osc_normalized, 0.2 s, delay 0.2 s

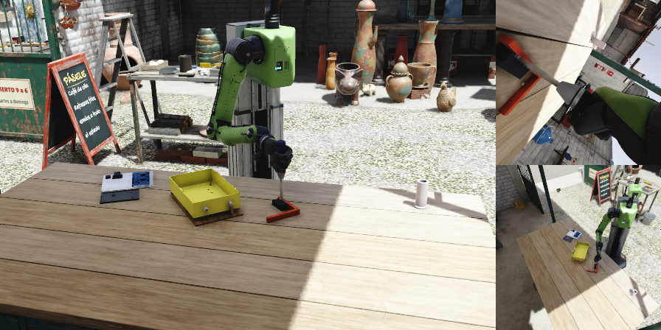R 563 -305 934, 76 -64 -14, 62 77 -13, 0, tips 36 64 103, 20 35 73, 5 34 72, -9 30 67. Base. Camera 1939 -1205 1590, -81 46 -37, 50 86 -3

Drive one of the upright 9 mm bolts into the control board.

[0.015, -0.006, -0.003, -0.010, 0.006, 0.002, 1.00, 0.000, 0.000, 0.000, 0.000, 0.000, 0.000, 0.000, 0.000, 0.000, 0.000, 0.000, 0.000, 0.000, 0.000, 0.000]
